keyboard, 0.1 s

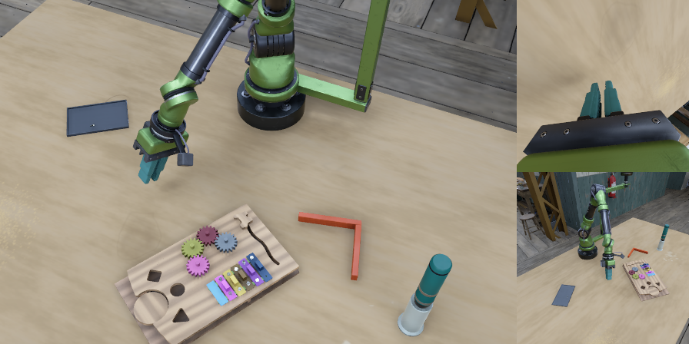R -230 917 737, -38 92 -14, -68 -38 -63, 12. Camera 993, 0 78 63, 100 0 0

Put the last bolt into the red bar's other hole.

> a18 w16 i2 q3 j3
